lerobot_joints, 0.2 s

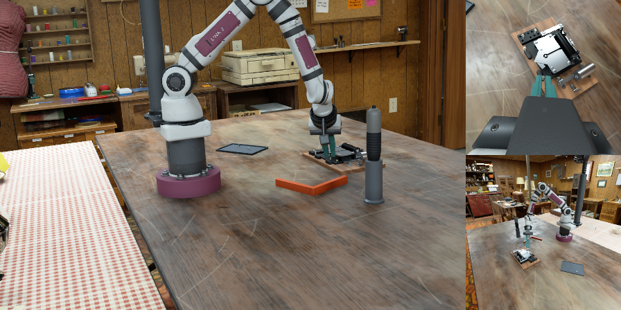R joints 26 42 117 61 45 -159, 401 -34 49, 35 49 -80, 83 -56 2, 6. Camera -315 -1402 450, 29 92 -25, 95 -32 -7
{"j1.pos": 25.9, "j2.pos": 41.9, "j3.pos": 117.2, "j4.pos": 60.8, "j5.pos": 45.0, "j6.pos": -159.3, "grip.pos": 8}

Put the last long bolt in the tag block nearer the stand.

{"j1.pos": 25.8, "j2.pos": 42.4, "j3.pos": 117.0, "j4.pos": 61.3, "j5.pos": 44.9, "j6.pos": -159.7, "grip.pos": 8}
